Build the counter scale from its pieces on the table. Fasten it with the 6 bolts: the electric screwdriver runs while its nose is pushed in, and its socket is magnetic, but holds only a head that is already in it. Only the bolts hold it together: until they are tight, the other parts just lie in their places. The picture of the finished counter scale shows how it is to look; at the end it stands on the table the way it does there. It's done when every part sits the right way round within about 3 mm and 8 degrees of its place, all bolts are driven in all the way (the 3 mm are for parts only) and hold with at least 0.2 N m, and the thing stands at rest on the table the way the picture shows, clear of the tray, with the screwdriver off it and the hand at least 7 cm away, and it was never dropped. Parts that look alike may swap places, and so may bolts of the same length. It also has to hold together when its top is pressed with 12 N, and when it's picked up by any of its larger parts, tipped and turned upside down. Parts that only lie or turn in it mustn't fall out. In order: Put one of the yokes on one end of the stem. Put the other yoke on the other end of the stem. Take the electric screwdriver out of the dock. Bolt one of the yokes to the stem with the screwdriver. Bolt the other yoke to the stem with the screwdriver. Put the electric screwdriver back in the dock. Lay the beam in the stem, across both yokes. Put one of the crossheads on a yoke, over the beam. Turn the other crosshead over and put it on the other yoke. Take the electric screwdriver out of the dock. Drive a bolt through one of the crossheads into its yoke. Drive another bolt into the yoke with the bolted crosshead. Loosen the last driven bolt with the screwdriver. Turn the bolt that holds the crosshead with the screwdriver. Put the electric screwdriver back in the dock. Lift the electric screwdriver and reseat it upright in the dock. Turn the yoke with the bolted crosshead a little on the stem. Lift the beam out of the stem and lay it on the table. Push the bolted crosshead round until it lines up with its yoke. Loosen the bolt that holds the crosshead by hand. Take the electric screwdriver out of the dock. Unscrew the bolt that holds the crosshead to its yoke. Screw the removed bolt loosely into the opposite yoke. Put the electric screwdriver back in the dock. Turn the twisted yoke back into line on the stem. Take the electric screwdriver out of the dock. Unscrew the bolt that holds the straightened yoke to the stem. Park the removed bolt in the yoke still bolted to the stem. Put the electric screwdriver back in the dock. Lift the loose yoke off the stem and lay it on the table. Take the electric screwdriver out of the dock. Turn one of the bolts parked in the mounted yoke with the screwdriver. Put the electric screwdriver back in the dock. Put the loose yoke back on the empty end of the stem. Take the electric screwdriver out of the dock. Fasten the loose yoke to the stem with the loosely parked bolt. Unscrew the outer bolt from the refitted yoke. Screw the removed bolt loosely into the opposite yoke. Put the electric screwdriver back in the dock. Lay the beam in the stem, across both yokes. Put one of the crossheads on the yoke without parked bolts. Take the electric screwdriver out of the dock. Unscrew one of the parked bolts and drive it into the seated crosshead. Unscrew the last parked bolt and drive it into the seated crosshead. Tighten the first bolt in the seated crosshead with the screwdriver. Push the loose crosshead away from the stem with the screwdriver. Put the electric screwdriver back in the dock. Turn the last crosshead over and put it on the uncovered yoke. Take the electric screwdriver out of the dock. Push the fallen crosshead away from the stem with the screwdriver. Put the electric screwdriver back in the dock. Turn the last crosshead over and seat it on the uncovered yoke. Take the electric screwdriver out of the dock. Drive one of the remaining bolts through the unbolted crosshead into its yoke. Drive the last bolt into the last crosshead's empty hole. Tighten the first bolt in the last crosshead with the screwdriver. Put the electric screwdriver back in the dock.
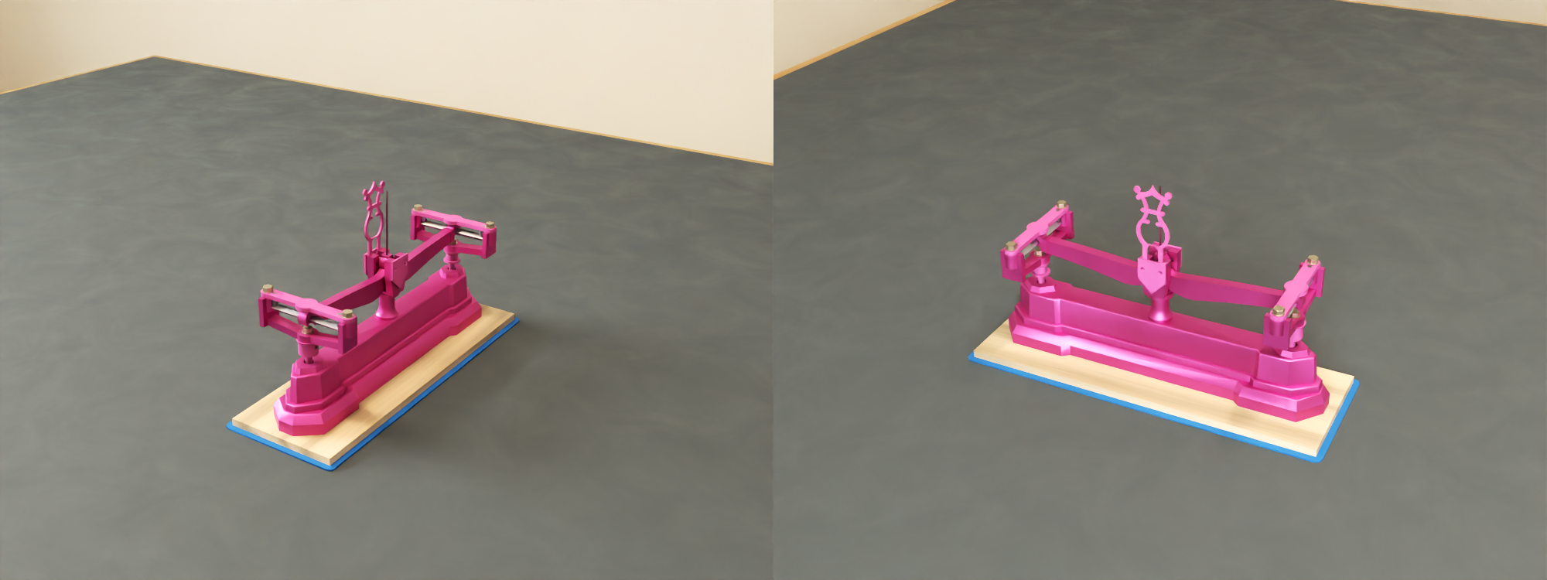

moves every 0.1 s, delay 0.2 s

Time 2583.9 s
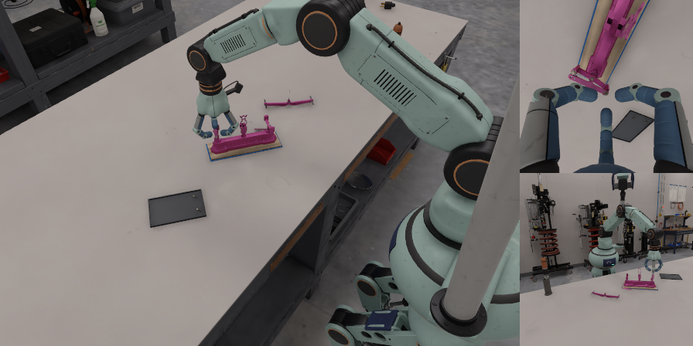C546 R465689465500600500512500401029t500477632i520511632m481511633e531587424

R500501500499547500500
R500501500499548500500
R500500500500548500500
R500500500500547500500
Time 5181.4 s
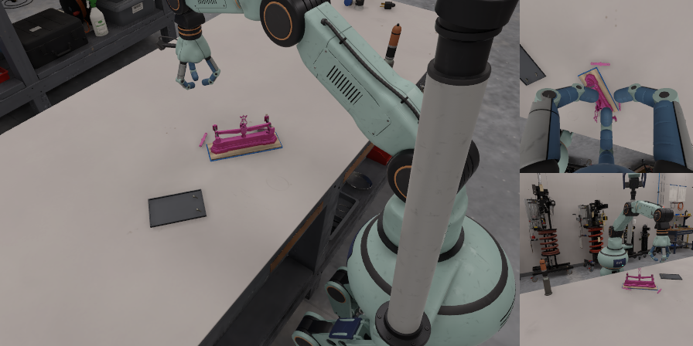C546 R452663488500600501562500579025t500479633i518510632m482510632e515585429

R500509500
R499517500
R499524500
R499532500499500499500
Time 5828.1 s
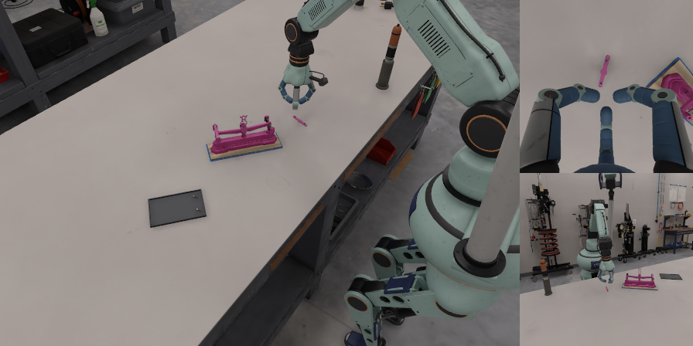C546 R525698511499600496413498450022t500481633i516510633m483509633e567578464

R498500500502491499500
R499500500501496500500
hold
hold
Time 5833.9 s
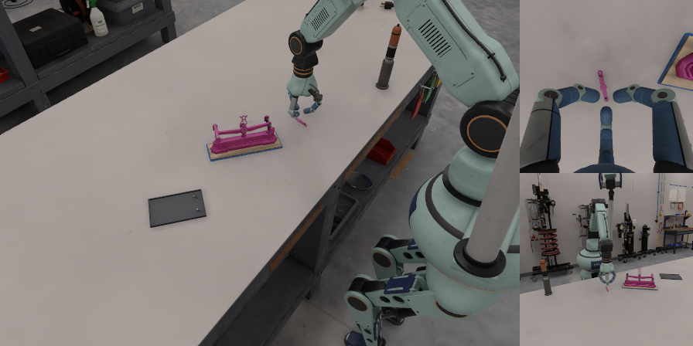C546 R529704507500600500400500510022t500481633i516510633m483509633e567577463

R504504497500518500500
R504505497500518500500
R504505496500518500500
R504504496500518500500
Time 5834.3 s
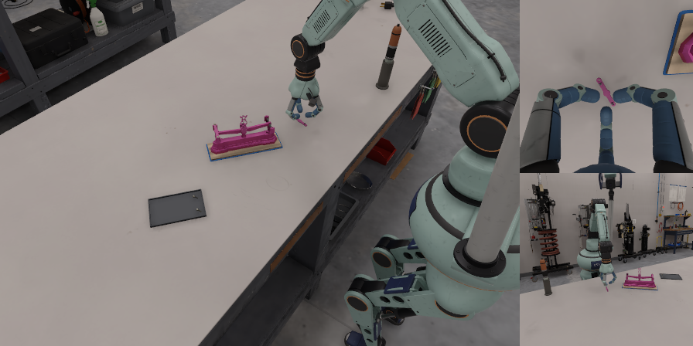C546 R531706506500600500407500537022t500481633i516510633m483509633e567577463

R503503497500518500500
R503504497500518500500
R504505497500518500500
R504505497500516500500
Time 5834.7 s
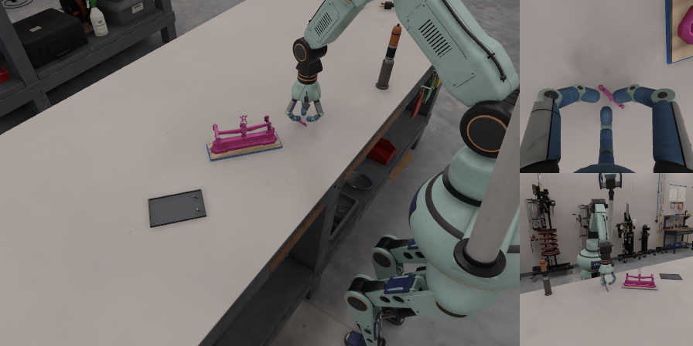C546 R533708505500600500421500561022t500481633i516510633m483509633e567577463

R503505498500515500500
R502506499500511500500
R501508499500505500500
R501508500
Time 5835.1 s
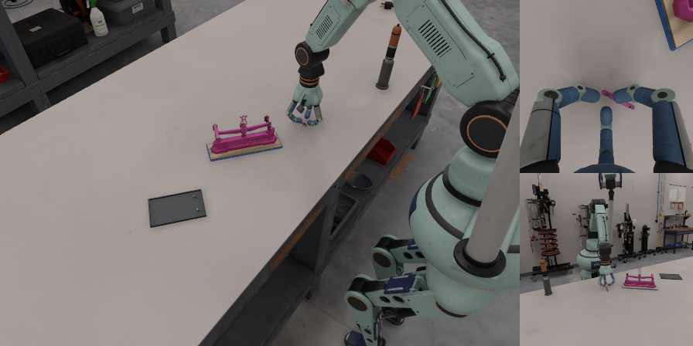C546 R534710504500600500435500576022t500481633i516510633m483509633e567578463

R500507500
R499506500
R499504500
R500503500
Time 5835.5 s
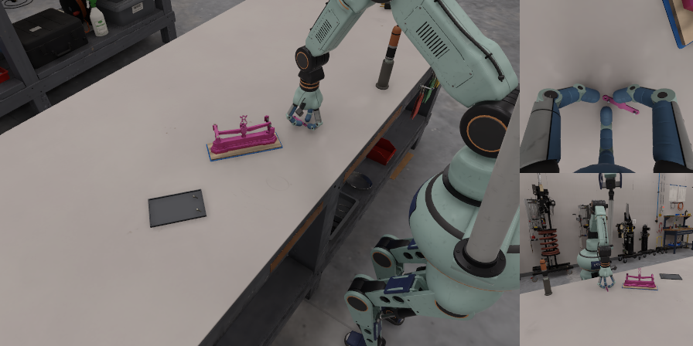C546 R534714504500600500437500578022t500481633i516510633m483509633e566580464

hold
R501503500
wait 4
Ri500500501
hold
Rt500500501i500499501m500500501
Rt500501499i498499499m502499499
Rt500503499i497498498m504498498
Ri497498498
hold
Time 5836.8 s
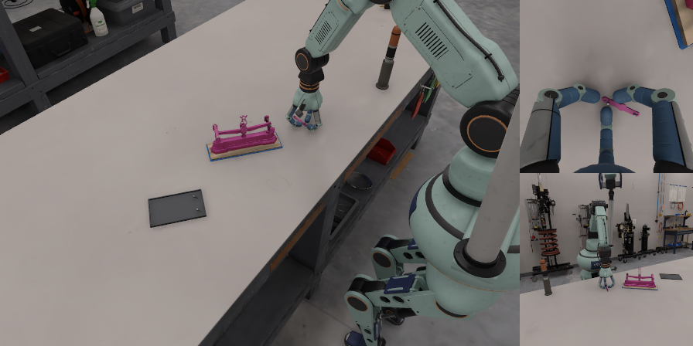C546 R534714504500600500437500578020t500482632i516509632m485509632e565580465

Ri498499500
Rt500501500m501499500
hold
Rt500501500m501499500
Ri499499500
Rt500501500
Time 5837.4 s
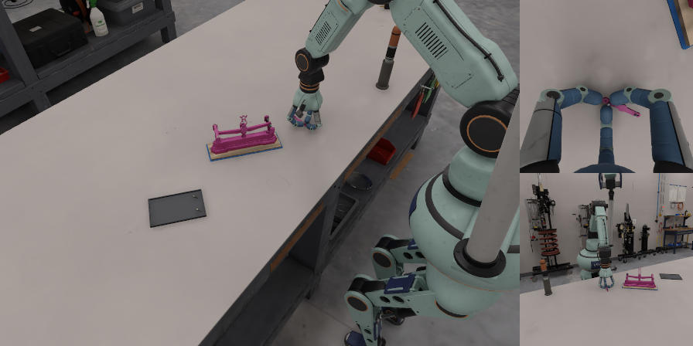C546 R534714504500600500437500578012t500485631i512507630m488507630e565581465

hold
Ri499500500m501499500
Rt500501501
hold
hold
Rt500501500i499499500m501500500
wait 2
R500500500t500501500i498499499m502499499
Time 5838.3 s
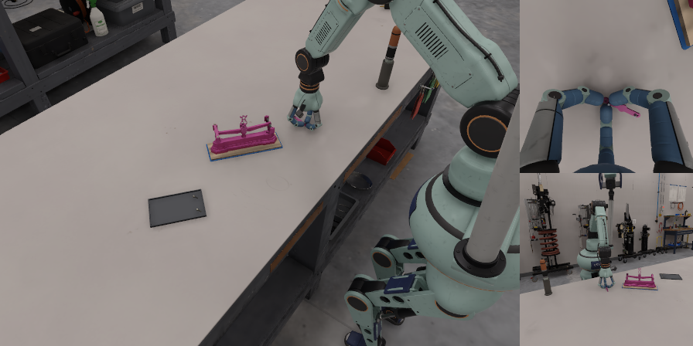C546 R534714504500600500437500578009t500487631i511506631m489506630e565581465

R500499500
R500497500t500501500i497499499m503499499
R500496500t500501500
R500495500
R500493500
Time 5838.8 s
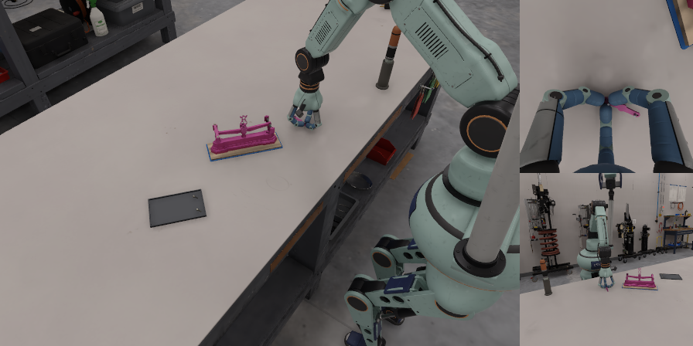C546 R534714504500600500437500578008t500488631i511506631m489506631e566580464

R500492500
R500493500
R500494500
hold
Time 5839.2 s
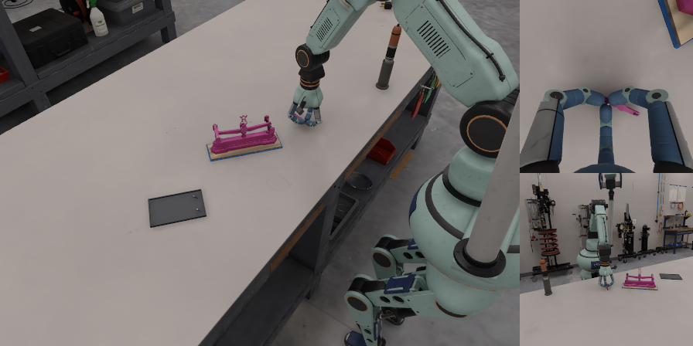C546 R534711504500600500437500578008t500488631i511506631m489506631e566578464

hold
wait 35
Rm504499498
hold
hold
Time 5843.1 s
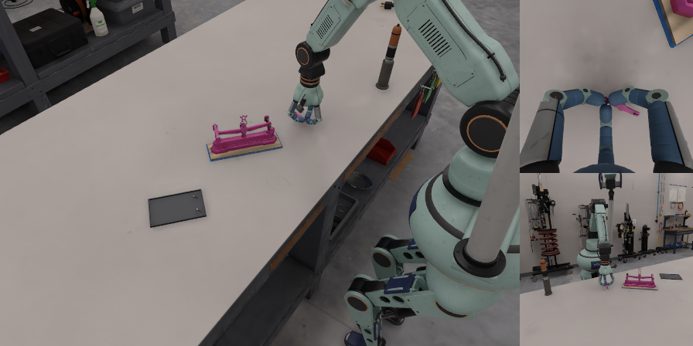C546 R534710504500600500437500578008t500488631i511506631m489506631e567577463

Ri496499498
hold
hold
hold
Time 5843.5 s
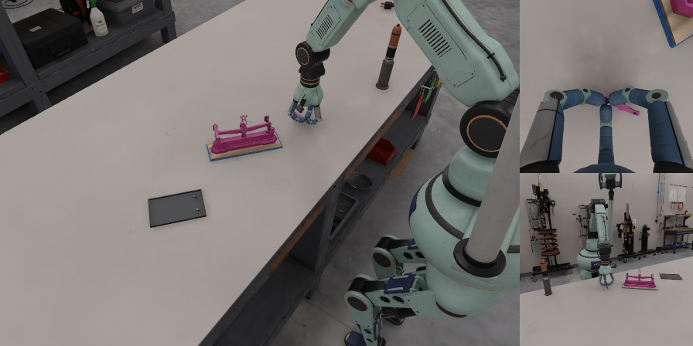C546 R534710504500600500437500578008t500488631i511506631m489506631e567577463

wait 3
Rt500500501
hold
hold
Rt500501500
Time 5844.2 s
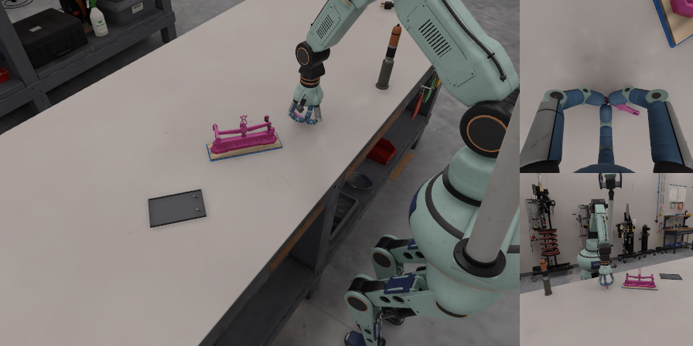C546 R534710504500600500437500578008t500488631i511506631m489505631e567577463

hold
hold
hold
hold
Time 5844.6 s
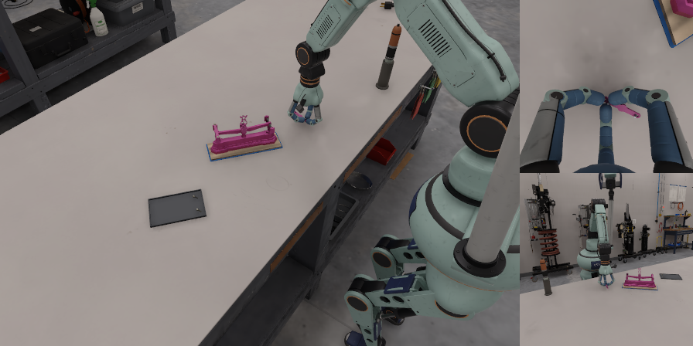C546 R534710504500600500437500578008t500488632i511506631m489505631e567577463

Rt500501499
hold
hold
hold
hold
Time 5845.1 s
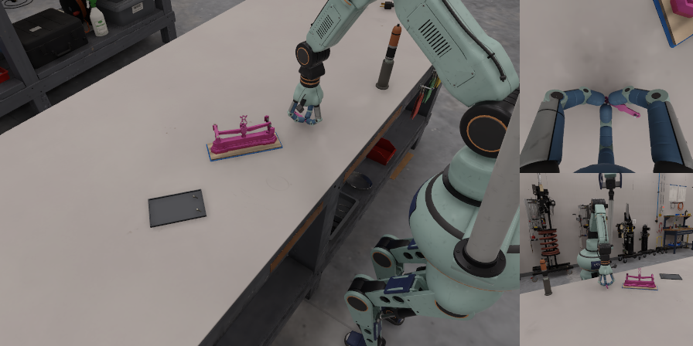C546 R534710504500600500437500578008t500488632i511506631m489506631e567577463

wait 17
R499499499499502500500
R497498499497504499500
R495496499495507497500
R492494498493511496500
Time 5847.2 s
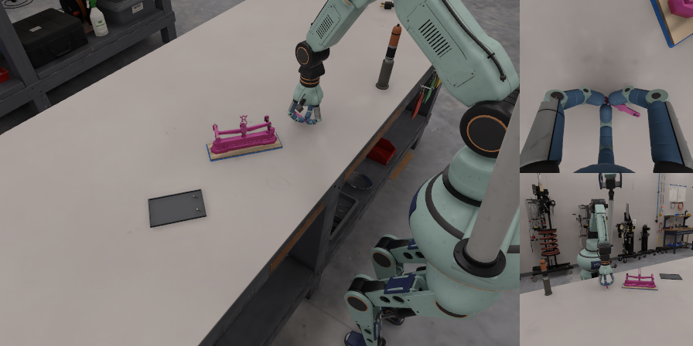C546 R534709503501600498440502580008t500488632i511506631m489506631e567578463

R491494497491514495500
R490495496490516494500
R490494497489516495500
R491494499488515496500
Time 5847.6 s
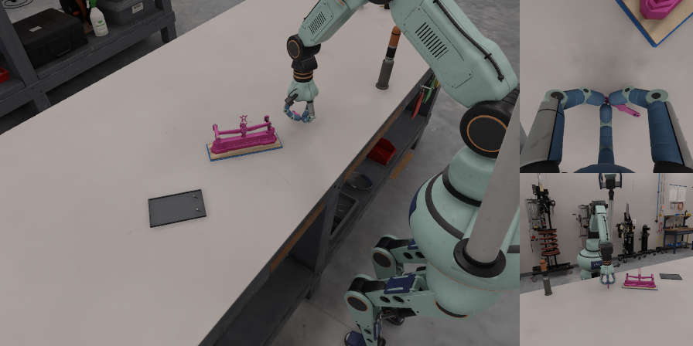C546 R531707502506599487454515588008t500489632i511506631m489506631e565580464

R491494500488516497500
R490495500488516497500
R491495500488516498500
R491496501488516499500
